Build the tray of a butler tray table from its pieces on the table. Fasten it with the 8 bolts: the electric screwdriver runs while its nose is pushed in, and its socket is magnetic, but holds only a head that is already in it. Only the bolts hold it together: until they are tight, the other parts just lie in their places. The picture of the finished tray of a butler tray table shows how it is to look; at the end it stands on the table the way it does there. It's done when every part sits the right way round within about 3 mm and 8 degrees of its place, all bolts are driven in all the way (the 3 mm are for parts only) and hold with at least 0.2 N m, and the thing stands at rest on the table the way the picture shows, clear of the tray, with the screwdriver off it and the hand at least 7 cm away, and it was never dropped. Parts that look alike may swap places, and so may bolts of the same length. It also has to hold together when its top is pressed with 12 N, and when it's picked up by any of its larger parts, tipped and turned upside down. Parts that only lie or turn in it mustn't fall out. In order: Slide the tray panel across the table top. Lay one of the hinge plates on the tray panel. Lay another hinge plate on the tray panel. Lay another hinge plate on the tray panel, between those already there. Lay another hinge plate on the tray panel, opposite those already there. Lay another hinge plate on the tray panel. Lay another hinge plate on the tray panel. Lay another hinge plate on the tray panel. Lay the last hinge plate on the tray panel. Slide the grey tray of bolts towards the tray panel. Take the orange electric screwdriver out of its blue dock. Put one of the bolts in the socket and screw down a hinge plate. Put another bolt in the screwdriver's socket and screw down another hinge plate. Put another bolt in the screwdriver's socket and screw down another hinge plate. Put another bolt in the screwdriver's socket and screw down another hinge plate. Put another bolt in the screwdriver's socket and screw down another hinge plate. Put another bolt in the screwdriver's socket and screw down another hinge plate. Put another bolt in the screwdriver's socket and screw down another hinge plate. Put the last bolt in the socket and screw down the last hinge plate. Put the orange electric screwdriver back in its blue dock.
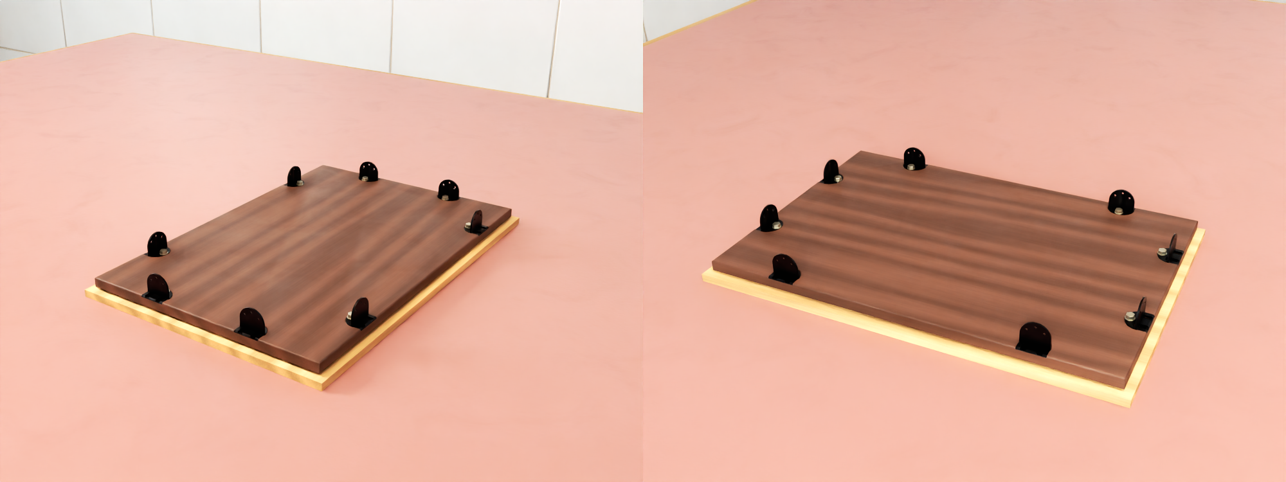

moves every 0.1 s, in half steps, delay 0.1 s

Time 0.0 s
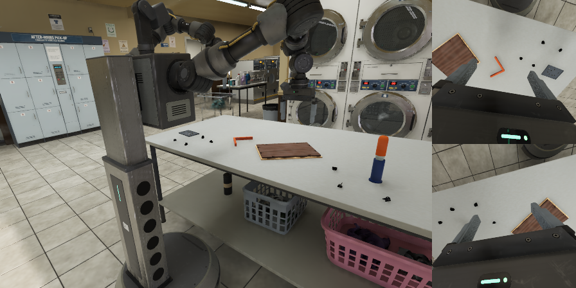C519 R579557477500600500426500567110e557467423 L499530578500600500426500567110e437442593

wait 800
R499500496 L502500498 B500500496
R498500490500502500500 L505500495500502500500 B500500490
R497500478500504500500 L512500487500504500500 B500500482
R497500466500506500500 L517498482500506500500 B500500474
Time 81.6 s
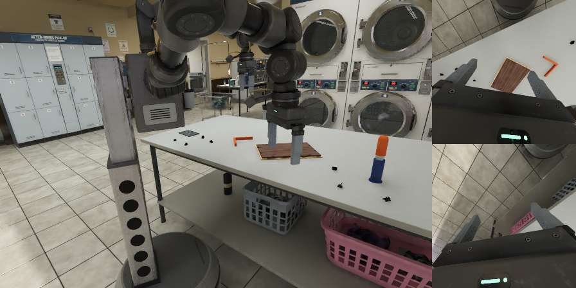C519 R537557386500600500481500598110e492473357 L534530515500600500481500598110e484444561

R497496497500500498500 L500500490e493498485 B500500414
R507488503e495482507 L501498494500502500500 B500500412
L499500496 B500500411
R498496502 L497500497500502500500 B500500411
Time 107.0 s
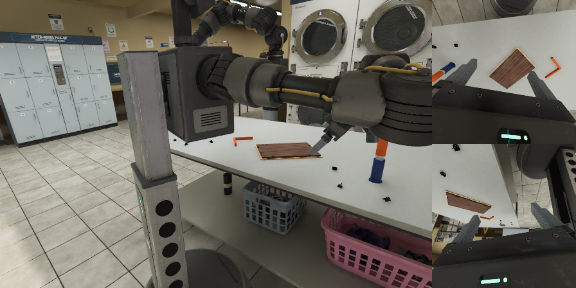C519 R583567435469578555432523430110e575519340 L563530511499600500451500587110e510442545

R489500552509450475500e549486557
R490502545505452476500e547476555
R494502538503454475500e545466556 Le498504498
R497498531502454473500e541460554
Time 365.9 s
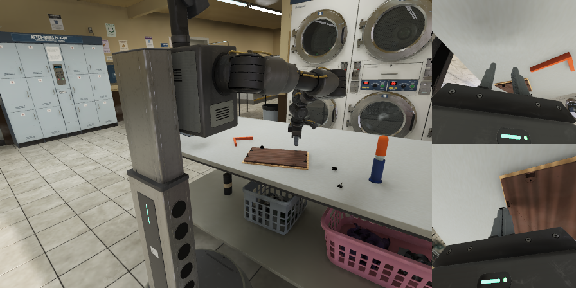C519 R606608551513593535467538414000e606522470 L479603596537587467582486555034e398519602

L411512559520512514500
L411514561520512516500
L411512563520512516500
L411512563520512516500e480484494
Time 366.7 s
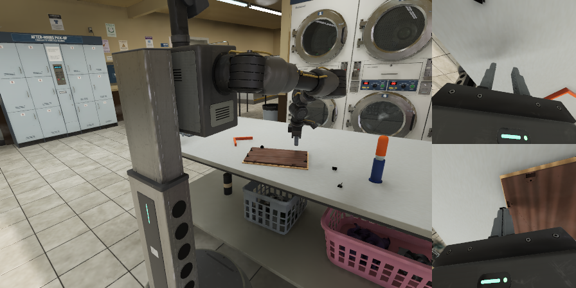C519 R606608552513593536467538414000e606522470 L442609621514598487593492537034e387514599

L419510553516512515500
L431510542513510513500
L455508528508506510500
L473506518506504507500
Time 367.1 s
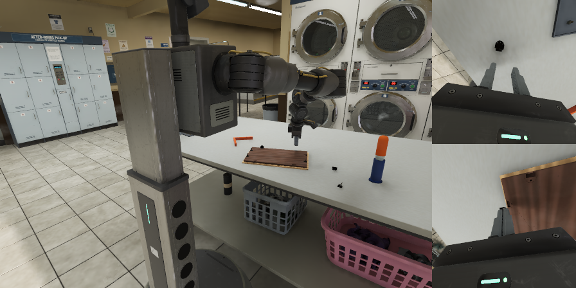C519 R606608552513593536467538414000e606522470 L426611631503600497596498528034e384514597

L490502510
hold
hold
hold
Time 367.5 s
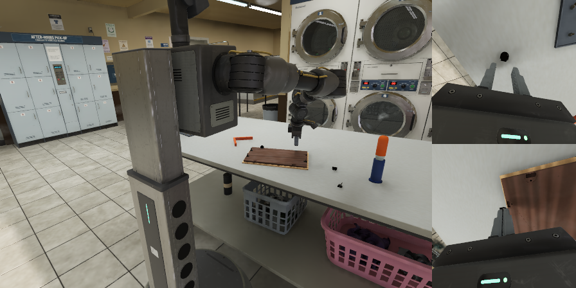C519 R606608552513593535467538414000e606522470 L422612634500600499597500526034e384514597

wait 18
R498504500
R498512500498500498500
R498518500
R500522500
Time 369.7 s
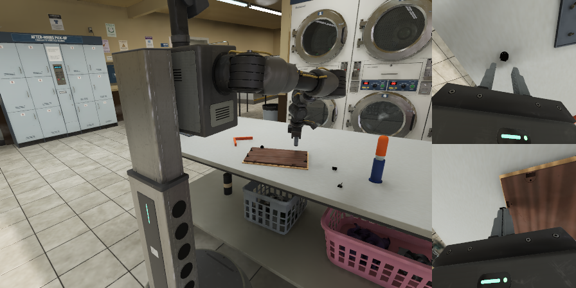C519 R605609552513593535467538413000e605523471 L422612634500600499597500526034e384514597

R502522500
R502522500
R502518500
R500514500
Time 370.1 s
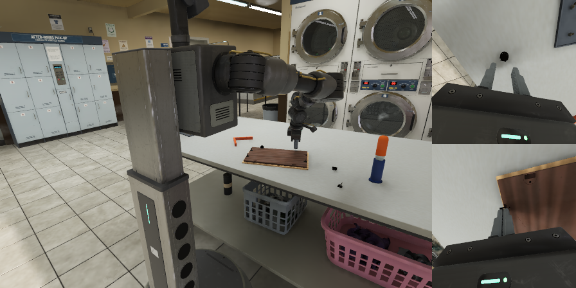C519 R605614552514593534467537413000e604526471 L422612634500600499597500526034e384514597

R498508500
R498506498
R500506498
R502506500
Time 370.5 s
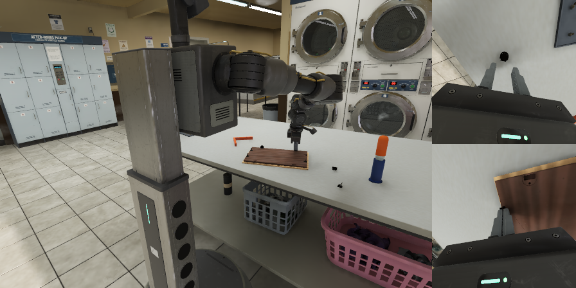C519 R605616552514593534467537413000e604527472 L422612634500600499597500526034e384514597

R502504500
hold
L500500500
hold
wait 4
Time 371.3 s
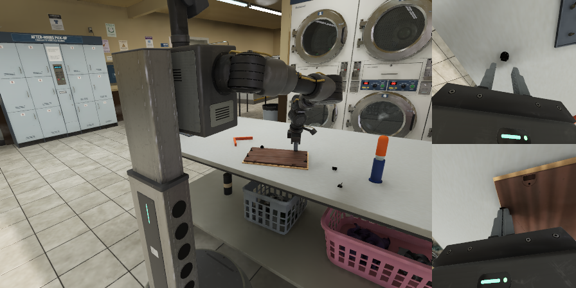C519 R605616552514593535467537413000e604527472 L422612634500600499597500526034e384514597

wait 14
R500500498
R499500496498500500500
R499500496495500503500
R500502498489500505500
R500502502481500506500
R500504502473500508500
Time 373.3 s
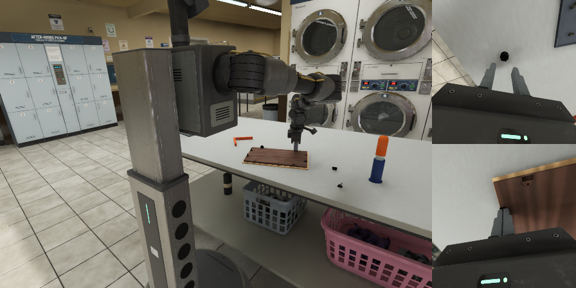C519 R605616551512594531466533412000e603527473 L422612634500600499597500526034e384514597

R500504502472500510500
R500506502472502510500
R500506502474500510500
R500510498475500510500
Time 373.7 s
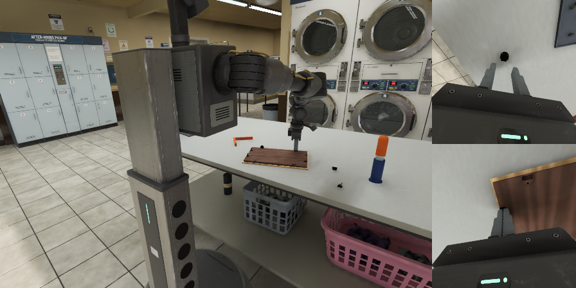C519 R606617552505599513465514407000e594525487 L422612634500600499597500526034e384514597

R500510498481500506500
R500506500e431514550
Re469508519
R500506500500500500500e493504504
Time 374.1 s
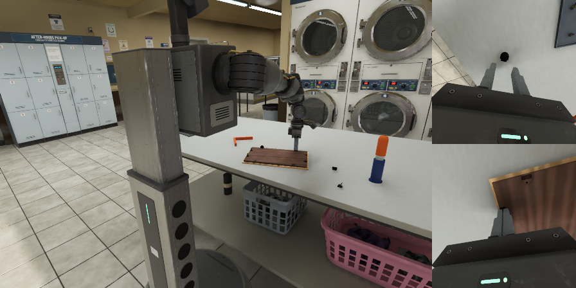C519 R606617552500600499464500407000e577527502 L422612634500600499597500526034e384514597

hold
hold
hold
hold
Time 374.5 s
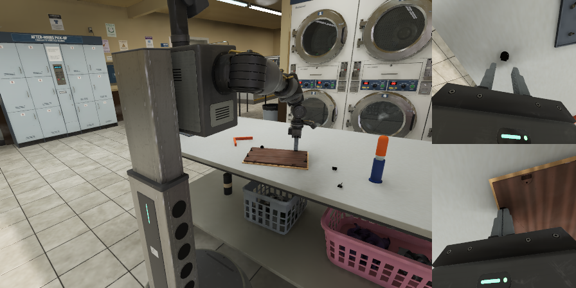C519 R606617552500600500464500407000e576527502 L422612634500600499597500526034e384514597

hold
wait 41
R500506500500500500514
hold
hold
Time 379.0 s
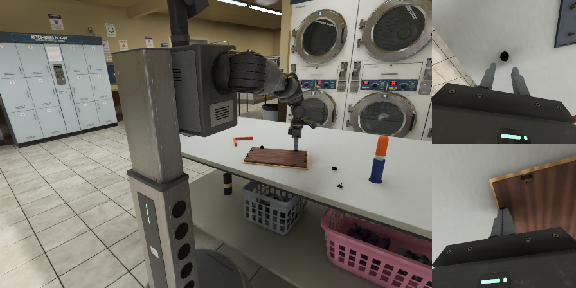C519 R606617552500600499464500407000e576527503 L422612634500600499597500526034e384514597

hold
R502498500 L500500500
R500492498 L498506500
R500482500 L497516503500498500500
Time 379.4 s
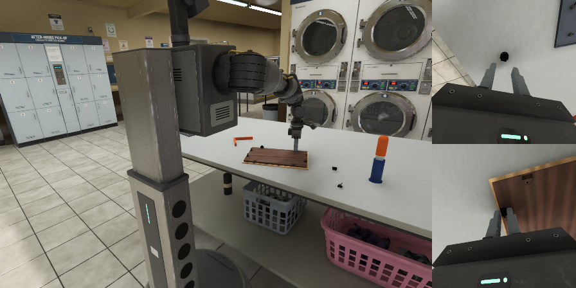C519 R606617552500600499464500407014e576527503 L422612634500600499597500526034e384514597

R498474500 L497528503
R500466500 L498536502502498500500
R500462498 L500536500
R499466496 L500530498
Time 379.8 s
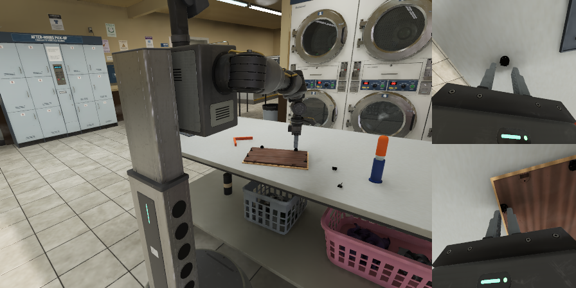C519 R605612552501600499464500407014e580523501 L422618635500600500596500527034e385516598

R502472498 L500520498
R502484498 L500512498
hold
hold
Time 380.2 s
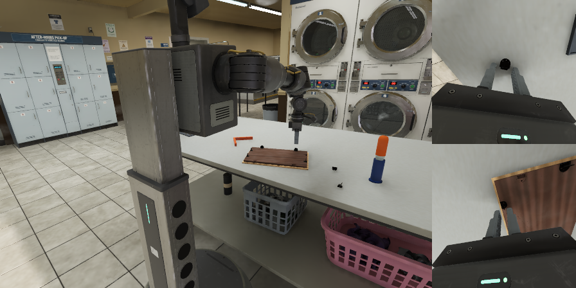C519 R606607552500600499464500407014e583519499 L422622634500600500596500527034e386518598

L500500500500500500466
hold
hold
hold
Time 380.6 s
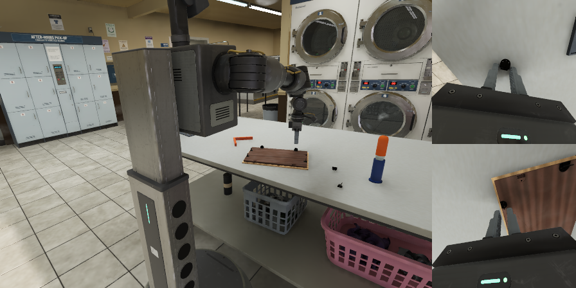C519 R606607552500600499464500407014e583519499 L421622634500600500596500527020e387518598

hold
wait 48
R496498499500498502500 L502496498
R489496498503494503500 L502486498
R481492496506486507500 L505474497500502500500
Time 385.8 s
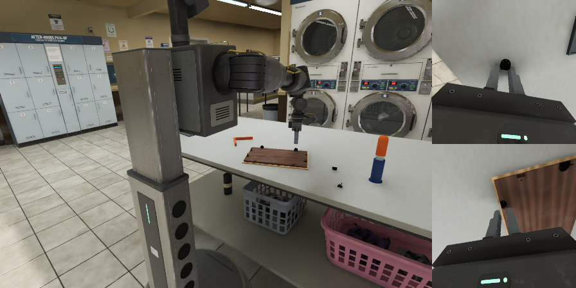C519 R605607552500600500465500406014e583519499 L422622634500600500596500527020e386518598

R468488495510478510500e550480456 L511462494498506498500e496478501
R456484495516472515500 L525458484495514495500
R445484492520466516500 L541458472494526491500
R441482495522464518500 L563468459491538488500
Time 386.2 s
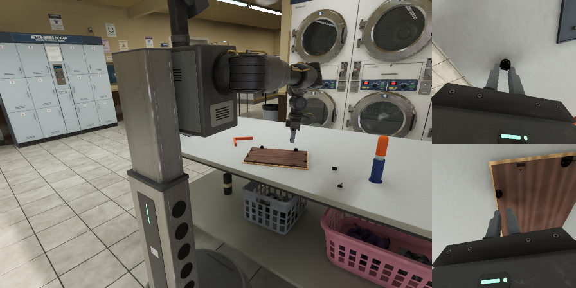C519 R598605551492599507480505402014e592516491 L425615632502600498598498520020e385515598

R439482493524462517500 L581482447490548484500
R439482493526462517500 L595494438489554480500
R437484491528462516500 L596496434490556475500
R437482493528464514500 L596492434492554475500
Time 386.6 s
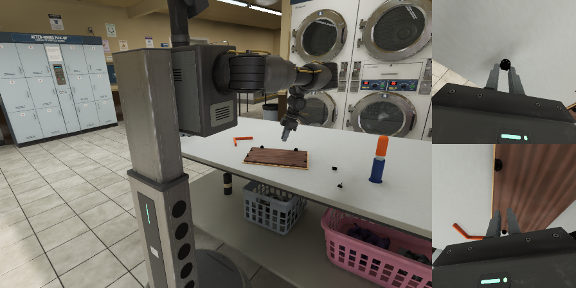C519 R586601550478595520505522402014e602516479 L442611621512599489598487487020e388514599

R437478493529464512500e525506454 L596490434494554473500e527500510
R437476493531464512500 L598490433495556470500
R439480493531466512500 L594492436497554470500
R441484491533468509500 L594494436499552469500
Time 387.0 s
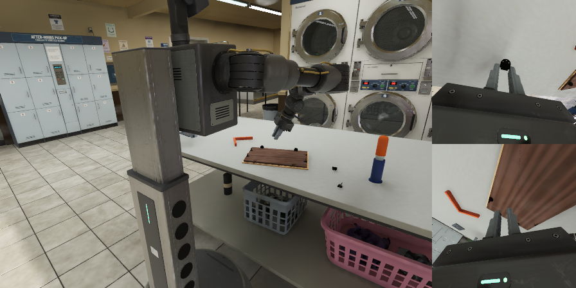C519 R571596548462587533528545415014e608519467 L463609606526594478579466449020e395515601

R441482491535468509500 L594490434501552467500
R443480490536468506500e512534454 L598486433502550465500
R443476490538470506500 L600482433504550464500
R446478489536474504500 L599484431506548464500e547512510
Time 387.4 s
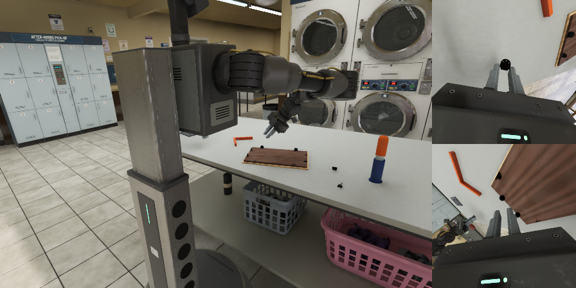C519 R561593547452577542541562433014e610523460 L480607595536588469551454427020e400517603

R451480490531476503500 L599486431508548461500
R459484493525482503500 L597490431509546459500
R472488496519488502500 L594490436509546459500
R485494497511494502500 L591490441511542459500
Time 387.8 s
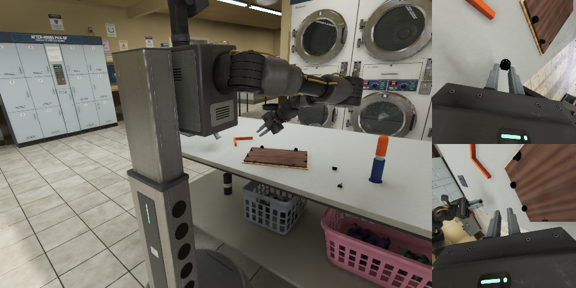C519 R552589545444567549548575454014e611528454 L500605581546579460511450414020e411521605

L593488440513542456500
R498500498502498502500 L591488439515540456500e557524500
L591486437517538455500
R500500500500500500500 L592486437518536453500
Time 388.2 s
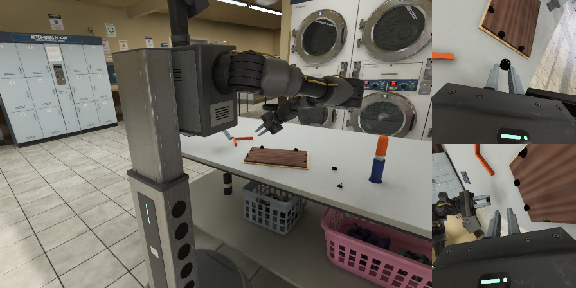C519 R551588545442564550548577458014e611529452 L519603569555568452471461412020e422527605

L591486437518534453500
L581488441517532455500
L572490447516528460500
L558494458513520466500
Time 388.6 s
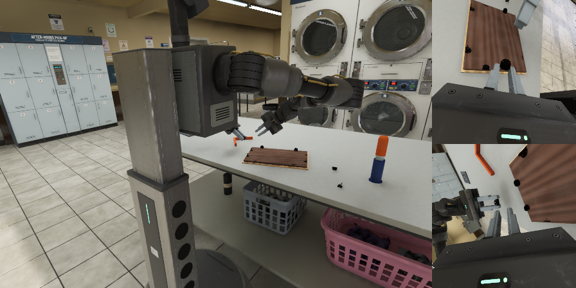C519 R551588545442564550548577458014e611529452 L536600556562556445442486420020e434533603

L543496472509512477500
L525498482505506487500
hold
hold
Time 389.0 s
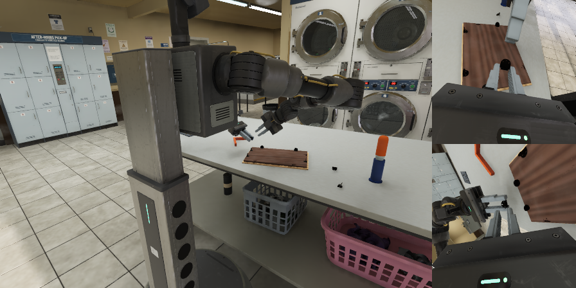C519 R551588545442564550548577458014e611529452 L544599551566550443435500424020e441537600

hold
hold
hold
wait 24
R497506503
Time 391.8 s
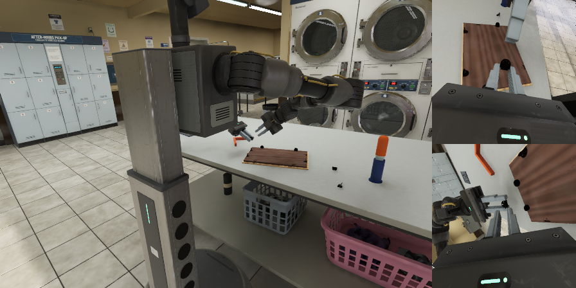C519 R551588545442564550548577458014e611530452 L544599551566550443435499424020e441537600

R491512506
R483520514498498500500
R476524520
R476524520
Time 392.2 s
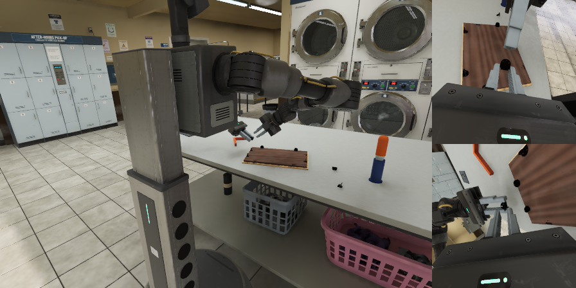C519 R548591547442565549549576458014e610531454 L544599551566550443435500424020e441537600

R477522517
R486516511
R491510506
hold
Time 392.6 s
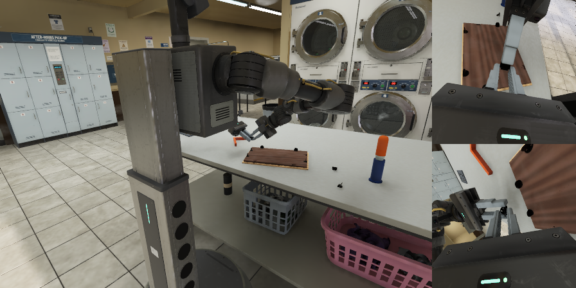C519 R545595550442565549549576457014e608534459 L544599551566550443435499424020e441537600

hold
R500500500
R500500500500500500486
hold
hold
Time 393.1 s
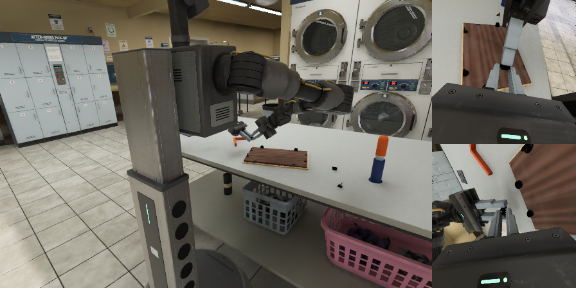C519 R544596550442565549549576457003e607535460 L544599551566550443435499424020e441537600

hold
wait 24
L500500500502500500514
hold
hold
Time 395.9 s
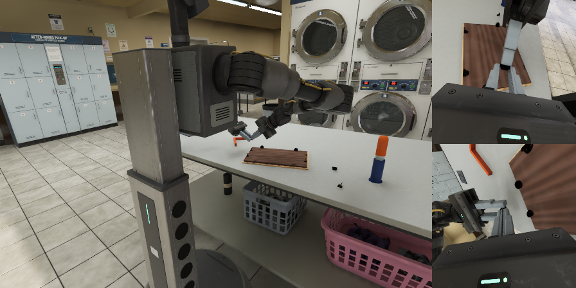C519 R544596550442565549549576457000e607535460 L544599551566550444435500424020e441537600

hold
hold
hold
R503498497 L498496502
R508494492 L492490508
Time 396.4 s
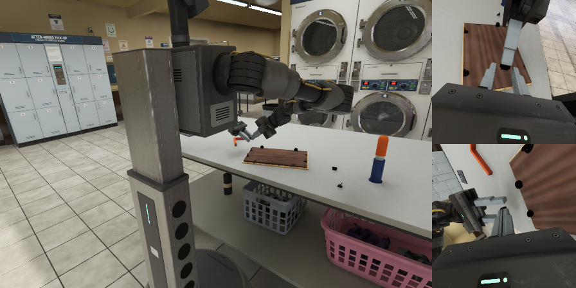C519 R544596550442565549549576457000e607535460 L544599551566550444435500424034e441537600

R520490487499500496500 L481482516
R537490482495498489500 L471474527
R555496480489496478500e513448501 L459466536
R575508479484494467500 L449458546
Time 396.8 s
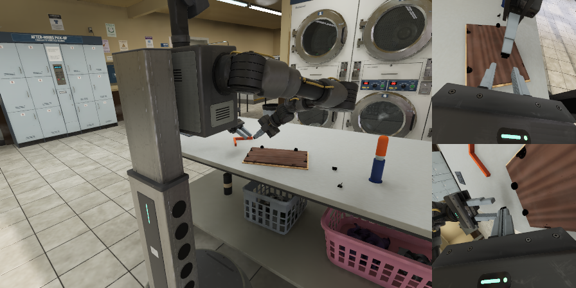C519 R550594547445568548553573456000e609532457 L540595555566550444435500424034e437534602

R592518482480492457500 L443456547
R600526482475490452500 L446464545
R603528483472488449500 L456470534
R603530483472488447500 L470480523
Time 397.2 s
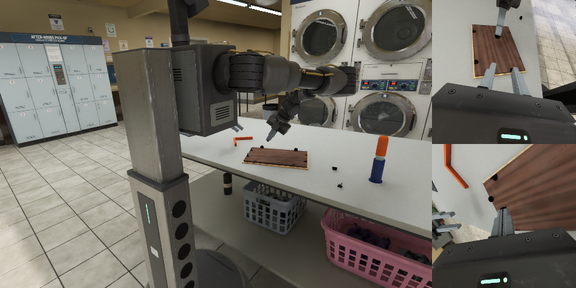C519 R568598543465587534573548451000e610520462 L529587564566550444435500424034e425527605

R604530481470488447500 L485486514
R604528479468488450500
R605526477468486450500e457468573
R605524477466486450500
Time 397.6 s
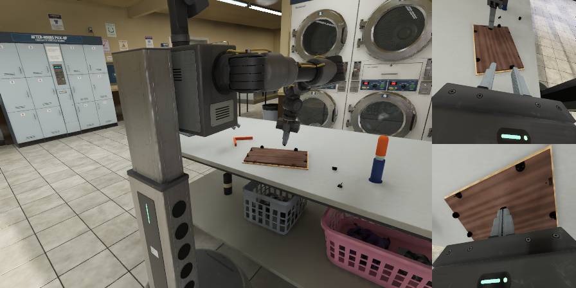C519 R589604540496599513588510453000e605511475 L526585567566550444435500424034e421525605

R602522479467486452500
R590522482470488457500 L498504498
R571514486476492466500
R549508489482494475500
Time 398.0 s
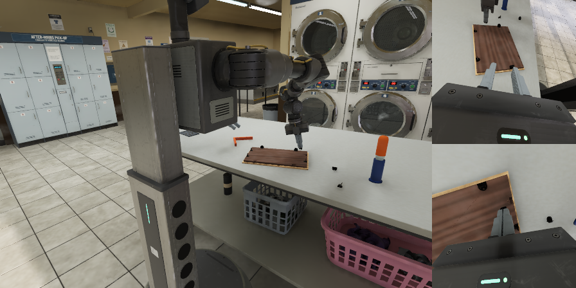C519 R608608536526596492589474463000e595509488 L526585567566550444435500424034e421524605

R529504494488496484500
hold
hold
hold
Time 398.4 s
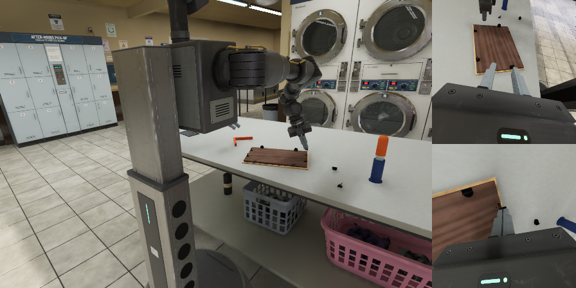C519 R613609534534593487587463467000e590511493 L526585567566550444435500424034e421523605

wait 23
R500502500
R502508500
R502514500
R500520500
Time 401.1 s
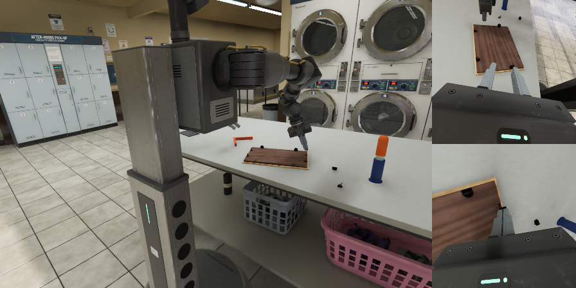C519 R613609534534593487587463467000e590512494 L526585566566550444435500424034e421523605

R500522500
R500520500
R498516502
R498512502
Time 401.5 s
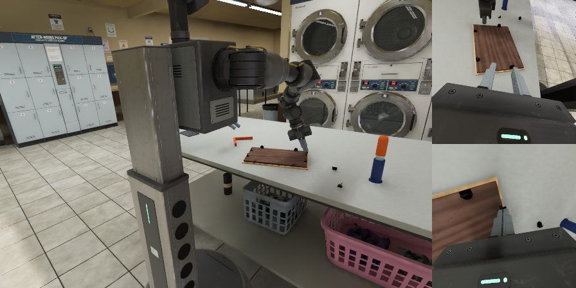C519 R614614534534593486587463467000e589515494 L526585567566550444435500424034e421523605

R498510502
R500508500
R500508500
R500506498
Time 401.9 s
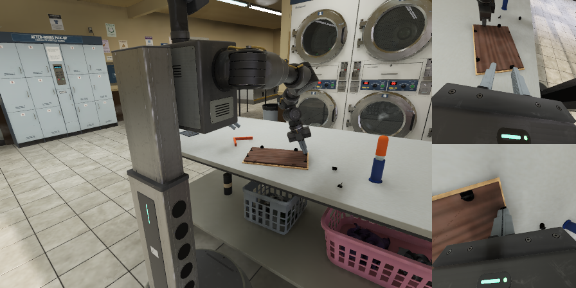C519 R613616535534593487587463467000e588517495 L526585567566550444435500424034e421523605

R498504498
R498504498
hold
hold
hold
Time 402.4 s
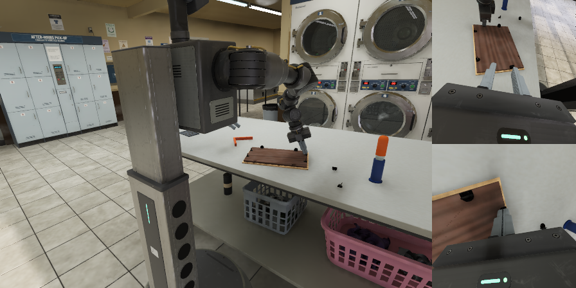C519 R613616535535593487587463467000e587517495 L526585566566550444435500424034e421523605

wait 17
R498502498
R498502498500500502500
R498502498501500506500
R498502498505500513500
R498504498507500521500
R502504498510500526500
